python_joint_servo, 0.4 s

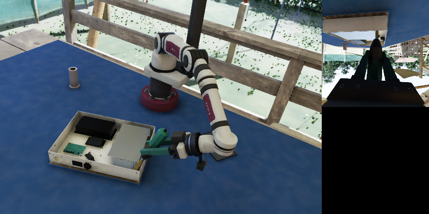R joints -49 71 49 -94 130 91, 408 207 137, 20 -87 -44, 98 20 6, 34. Camera 969 546 768, -71 -39 -58, -54 84 9
arm.servo_j([-0.861, 1.235, 0.864, -1.647, 2.269, 1.588])
arm.gripper.move(0.034)

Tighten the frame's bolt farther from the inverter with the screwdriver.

arm.servo_j([-0.860, 1.242, 0.864, -1.638, 2.257, 1.601])
arm.gripper.move(0.000)
